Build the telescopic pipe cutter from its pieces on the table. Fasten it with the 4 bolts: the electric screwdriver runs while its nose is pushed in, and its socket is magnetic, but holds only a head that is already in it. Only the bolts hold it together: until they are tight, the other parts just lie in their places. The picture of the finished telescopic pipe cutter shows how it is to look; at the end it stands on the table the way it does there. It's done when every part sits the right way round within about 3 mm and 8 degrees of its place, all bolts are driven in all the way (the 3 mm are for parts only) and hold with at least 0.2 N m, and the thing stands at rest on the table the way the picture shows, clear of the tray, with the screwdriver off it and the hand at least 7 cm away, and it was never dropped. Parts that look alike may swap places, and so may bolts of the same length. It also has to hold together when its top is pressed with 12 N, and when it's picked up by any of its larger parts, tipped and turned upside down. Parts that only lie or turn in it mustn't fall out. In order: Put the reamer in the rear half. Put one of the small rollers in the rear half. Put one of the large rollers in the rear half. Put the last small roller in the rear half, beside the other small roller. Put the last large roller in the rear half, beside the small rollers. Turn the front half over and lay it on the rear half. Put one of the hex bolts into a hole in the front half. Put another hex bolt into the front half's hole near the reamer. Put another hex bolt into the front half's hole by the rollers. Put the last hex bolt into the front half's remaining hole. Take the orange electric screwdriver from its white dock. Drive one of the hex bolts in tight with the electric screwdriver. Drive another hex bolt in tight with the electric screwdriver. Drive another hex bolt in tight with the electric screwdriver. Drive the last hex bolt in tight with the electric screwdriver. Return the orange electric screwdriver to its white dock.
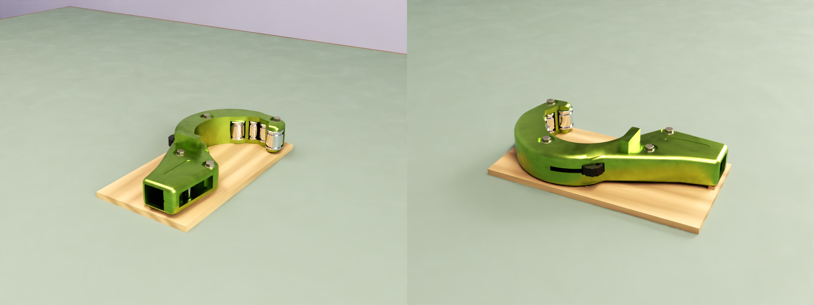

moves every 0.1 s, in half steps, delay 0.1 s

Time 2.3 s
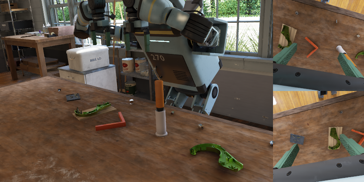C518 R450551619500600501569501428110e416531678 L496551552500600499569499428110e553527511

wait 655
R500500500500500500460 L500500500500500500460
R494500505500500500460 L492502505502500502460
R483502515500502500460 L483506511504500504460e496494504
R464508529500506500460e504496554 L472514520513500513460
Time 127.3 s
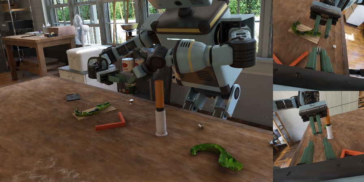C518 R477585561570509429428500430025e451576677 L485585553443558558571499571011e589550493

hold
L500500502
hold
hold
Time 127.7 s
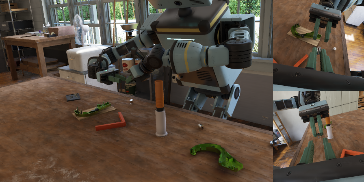C518 R477585561570509429428500430025e451576677 L483585554443557558571500570011e587550494

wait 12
R502502498
R507504493
R513504485
R520502478498502498500
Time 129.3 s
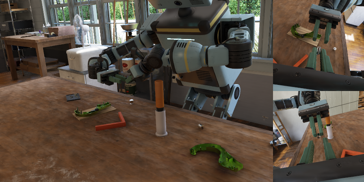C518 R478585560570509429428501430025e451577677 L483585554443558558571500570011e587550494

R522502478
R517504483
R513502489
R509500493
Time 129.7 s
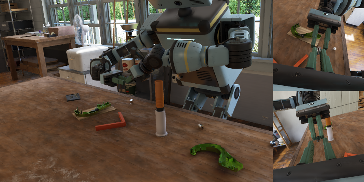C518 R482586556569508428428501431025e452579673 L483585554443558558571500570011e587550494

hold
hold
R500502500500500500475
hold
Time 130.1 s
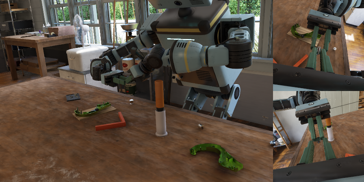C518 R483586555569508428428501431023e452579673 L483585554443558558571500570011e587550494

R500500500
hold
hold
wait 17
L500502500500500500514
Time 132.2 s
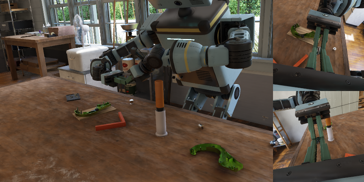C518 R483586555569508428428501431011e452579673 L483585554443558559571500570011e587550494

L500502500500500500509
L500500500
hold
L500498500
L504496496
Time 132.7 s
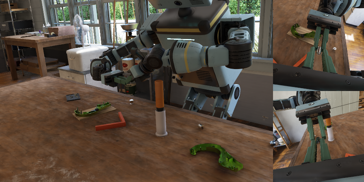C518 R483586555569508428428501431011e452579673 L483585554443558559571500570020e587551494

L511490493
L519480484
R498500500 L526468472
R490500501502500502500 L535448461
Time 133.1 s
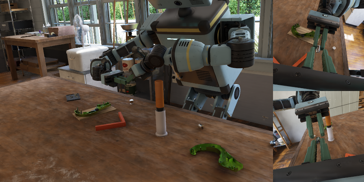C518 R483586555569508428428501431011e452579673 L486583553443558559571500570020e590550493

R474500504504500504500 L546434454
R447502506513502509500 L555436446
R427506508525502516500 L559446439500500500500
R421508512536500527500e473426490 L564456433
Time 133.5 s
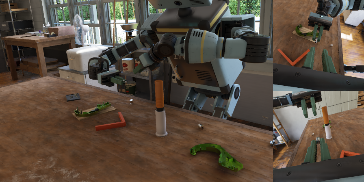C518 R477586556568513428427501431011e450576673 L496570542443558558571500570020e602546490

R420510516545500534500 L566464431
R420510516549504536500 L564474435
R421514514549504538500 L553484440
R421520512549504538500 L538494457e538496503
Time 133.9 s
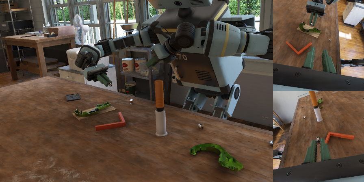C518 R459589559560550438426506433011e445560669 L510562528442557558571500570020e617545489

R421522512549506538500 L522500476
R423524514547506538500 L509502491
R424530516547506538500
R425534512547506540500
